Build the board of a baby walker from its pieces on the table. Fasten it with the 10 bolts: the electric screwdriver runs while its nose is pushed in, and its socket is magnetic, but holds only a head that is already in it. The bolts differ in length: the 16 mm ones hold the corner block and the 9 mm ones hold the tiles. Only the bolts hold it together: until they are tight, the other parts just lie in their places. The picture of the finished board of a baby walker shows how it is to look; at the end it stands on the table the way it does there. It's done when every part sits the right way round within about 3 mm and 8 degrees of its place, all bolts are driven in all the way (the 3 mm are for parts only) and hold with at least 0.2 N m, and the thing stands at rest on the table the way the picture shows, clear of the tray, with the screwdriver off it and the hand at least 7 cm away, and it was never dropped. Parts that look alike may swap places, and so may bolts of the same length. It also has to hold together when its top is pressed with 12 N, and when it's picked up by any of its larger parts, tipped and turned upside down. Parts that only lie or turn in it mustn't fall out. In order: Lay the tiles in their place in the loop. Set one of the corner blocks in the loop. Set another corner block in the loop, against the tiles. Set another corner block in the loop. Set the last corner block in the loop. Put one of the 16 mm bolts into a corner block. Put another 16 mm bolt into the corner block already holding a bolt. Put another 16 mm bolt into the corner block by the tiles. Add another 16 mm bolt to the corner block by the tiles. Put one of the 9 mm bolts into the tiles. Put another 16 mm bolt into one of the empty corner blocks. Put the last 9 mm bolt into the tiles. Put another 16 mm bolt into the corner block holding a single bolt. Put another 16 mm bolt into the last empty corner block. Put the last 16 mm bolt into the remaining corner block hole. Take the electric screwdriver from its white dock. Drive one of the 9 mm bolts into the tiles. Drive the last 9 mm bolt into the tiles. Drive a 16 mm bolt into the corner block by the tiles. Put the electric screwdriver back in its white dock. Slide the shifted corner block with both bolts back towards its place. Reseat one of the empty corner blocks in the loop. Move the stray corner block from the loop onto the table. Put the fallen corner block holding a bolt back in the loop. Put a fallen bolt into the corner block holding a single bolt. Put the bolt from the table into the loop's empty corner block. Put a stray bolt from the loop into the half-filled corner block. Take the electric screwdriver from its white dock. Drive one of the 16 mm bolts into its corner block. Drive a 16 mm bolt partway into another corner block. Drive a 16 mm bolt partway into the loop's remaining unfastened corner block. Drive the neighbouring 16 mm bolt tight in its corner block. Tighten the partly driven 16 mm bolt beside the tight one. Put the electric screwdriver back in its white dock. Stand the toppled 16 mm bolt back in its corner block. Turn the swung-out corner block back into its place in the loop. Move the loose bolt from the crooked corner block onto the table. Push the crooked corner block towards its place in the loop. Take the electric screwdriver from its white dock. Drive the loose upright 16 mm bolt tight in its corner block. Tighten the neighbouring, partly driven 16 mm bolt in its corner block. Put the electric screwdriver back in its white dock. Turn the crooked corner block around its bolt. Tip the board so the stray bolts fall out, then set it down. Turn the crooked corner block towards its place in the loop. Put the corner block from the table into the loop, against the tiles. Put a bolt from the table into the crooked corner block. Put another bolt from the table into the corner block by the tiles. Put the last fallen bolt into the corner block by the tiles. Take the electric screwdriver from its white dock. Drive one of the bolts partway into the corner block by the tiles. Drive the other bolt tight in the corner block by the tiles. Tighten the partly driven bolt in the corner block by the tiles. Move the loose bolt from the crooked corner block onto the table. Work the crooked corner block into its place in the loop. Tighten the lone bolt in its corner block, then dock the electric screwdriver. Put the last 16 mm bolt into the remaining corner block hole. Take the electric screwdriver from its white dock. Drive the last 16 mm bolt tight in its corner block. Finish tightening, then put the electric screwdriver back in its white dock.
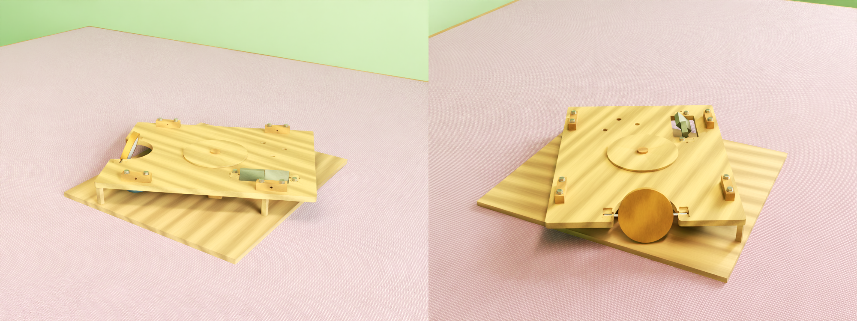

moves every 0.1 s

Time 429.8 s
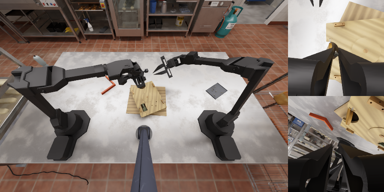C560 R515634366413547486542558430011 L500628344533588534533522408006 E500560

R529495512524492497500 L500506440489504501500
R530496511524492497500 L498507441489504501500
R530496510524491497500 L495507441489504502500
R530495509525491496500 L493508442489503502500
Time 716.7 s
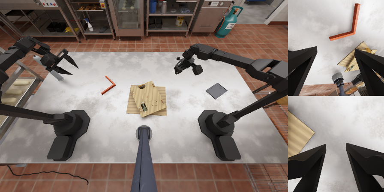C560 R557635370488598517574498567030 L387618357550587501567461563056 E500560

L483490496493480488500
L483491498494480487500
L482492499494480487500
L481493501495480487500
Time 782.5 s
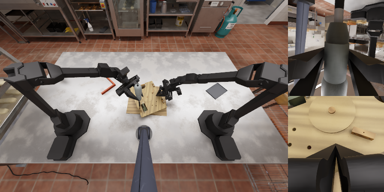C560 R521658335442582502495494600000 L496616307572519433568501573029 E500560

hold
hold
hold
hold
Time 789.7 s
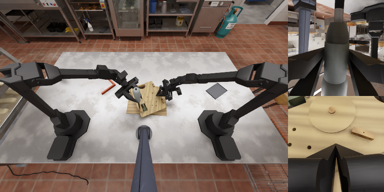C560 R521658335442582502495494600000 L494619305572521434568495573029 E500560

hold
hold
hold
hold
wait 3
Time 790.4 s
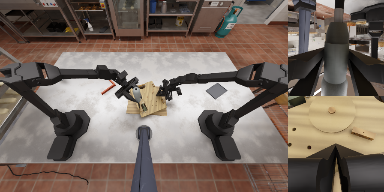C560 R521658335442582502495494600000 L494619305572521434568496573029 E500560

hold
hold
hold
hold
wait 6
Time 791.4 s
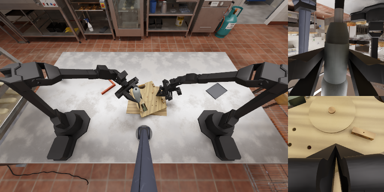C560 R521658335442582502495494600000 L494619305572521434568496573029 E500560

hold
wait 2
L502493500
L502495499
L502496499
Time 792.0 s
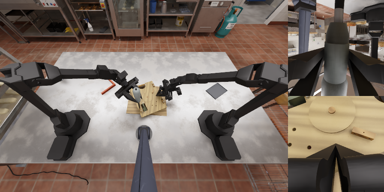C560 R521658335442582502495494600000 L494619305572521434568495573029 E500560

L502497499
L502497499
hold
L502496500
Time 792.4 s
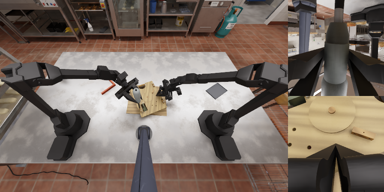C560 R521658335442582502495494600000 L494620305572521434568495573029 E500560

hold
L502495500
hold
L502494500
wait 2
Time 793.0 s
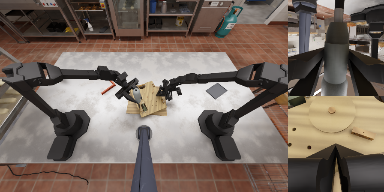C560 R521658335442582502495494600000 L494621305572521434568495573029 E500560

hold
hold
hold
hold
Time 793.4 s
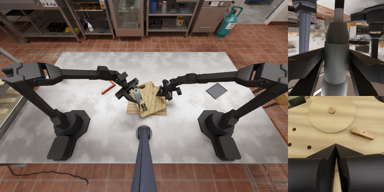C560 R521658335442582502495494600000 L494621305572521434568495573029 E500560

hold
hold
hold
hold
L502494500
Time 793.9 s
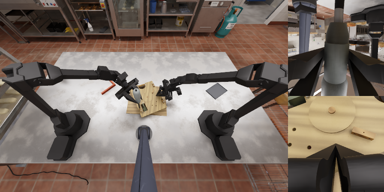C560 R521658335442582502495494600000 L494621305572521434568495573029 E500560

hold
L502495500
hold
L502495500
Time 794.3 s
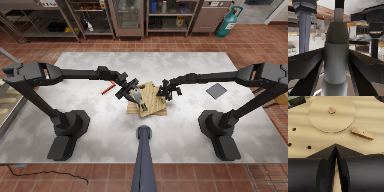C560 R521658335442582502495494600000 L494621305572521434568495573029 E500560

L502496500
hold
L502496500
hold
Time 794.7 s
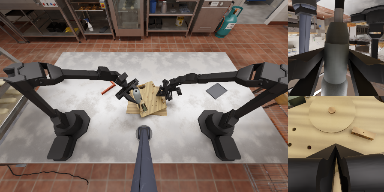C560 R521658335442582502495494600000 L494622305572521434568495573029 E500560

hold
L502494500
L502494500
hold
L502494500
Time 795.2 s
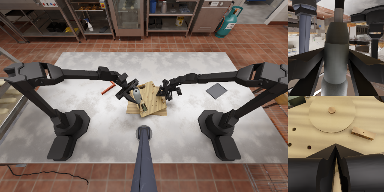C560 R521658335442582502495494600000 L494622305572521434568495573029 E500560

hold
hold
hold
hold
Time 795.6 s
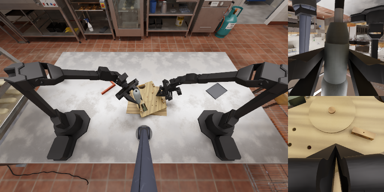C560 R521658335442582502495494600000 L494623305572521434568495573029 E500560

hold
hold
hold
hold
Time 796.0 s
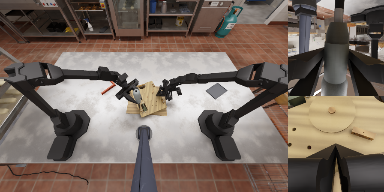C560 R521658335442582502495494600000 L494623305572521434568495573029 E500560

hold
hold
hold
hold
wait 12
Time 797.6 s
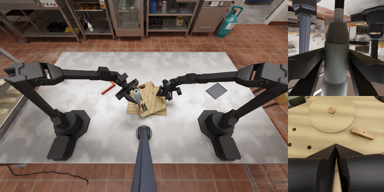C560 R521658335442582502495494600000 L494623305572521434568495573029 E500560

hold
hold
hold
hold
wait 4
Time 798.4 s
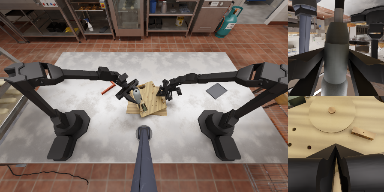C560 R521658335442582502495494600000 L494623305572521434568495573029 E500560

hold
hold
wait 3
L502492501
L503492503499500498500
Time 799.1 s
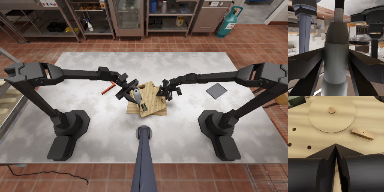C560 R521658335442582502495494600000 L494623305572521434568495573029 E500560

L503492504498500499500
L504493505498500500500
L504493506497500500500
L504493506497500500500
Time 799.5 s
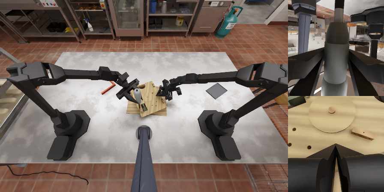C560 R521658335442582502495494600000 L495623306572520434568498573029 E500560

L503493506497500500500
L503493505497500500500
L502496504
L501499502499500500500
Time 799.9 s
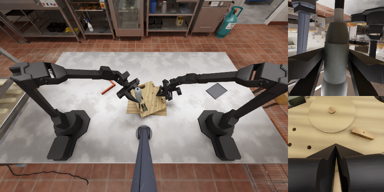C560 R521658335442582502495494600000 L495623307572519433568501573029 E500560

L500502502499499501500
L499505501500499502500
L499507501
L499509501501500502500
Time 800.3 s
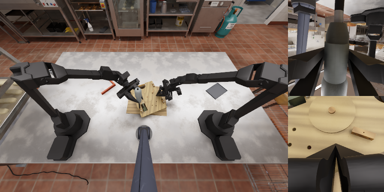C560 R521658335442582502495494600000 L495623307572519433568501573029 E500560

L498509501
L499508501
L500505501
L501504501
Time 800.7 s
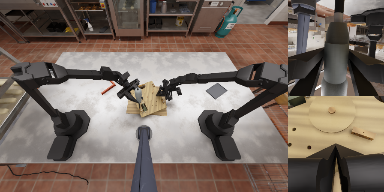C560 R521658335442582502495494600000 L495624307572519433568501573029 E500560

hold
hold
hold
hold
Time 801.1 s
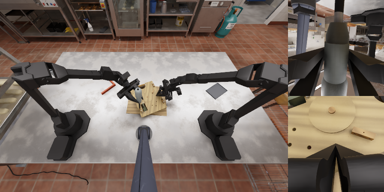C560 R521658335442582502495494600000 L495624307572519433568501573029 E500560

hold
hold
L499506499
L498507498
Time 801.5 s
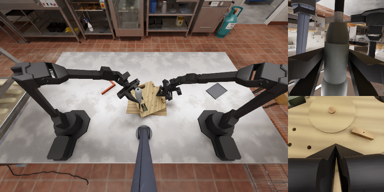C560 R521658335442582502495494600000 L495624307572520433568501573029 E500560

hold
hold
L498507499
hold
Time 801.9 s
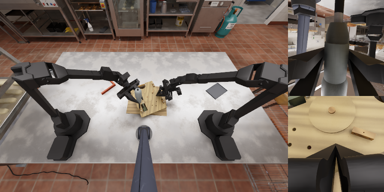C560 R521658335442582502495494600000 L495624307572520433568501573029 E500560

hold
L499507500
hold
hold
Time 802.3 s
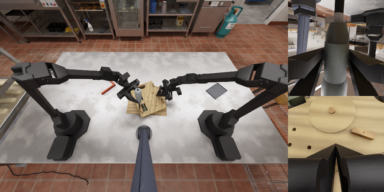C560 R521658335442582502495494600000 L495624307572520433568501573029 E500560

hold
hold
hold
hold
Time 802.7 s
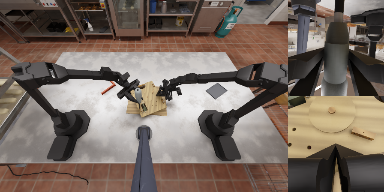C560 R521658335442582502495494600000 L495624307572520433568501573029 E500560

hold
hold
hold
hold
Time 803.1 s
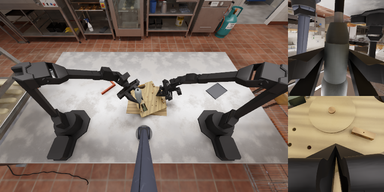C560 R521658335442582502495494600000 L495625307572520433568501573029 E500560

L499504499
L500492500501500499500
L501479500502500496500
L502473500502500494500
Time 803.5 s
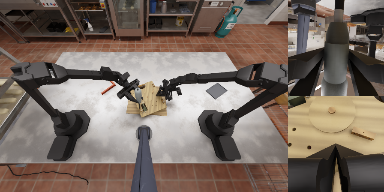C560 R521658335442582502495494600000 L495624307572520433568501573029 E500560

L502472500
L503469500502500493500
L503466500
L502464500
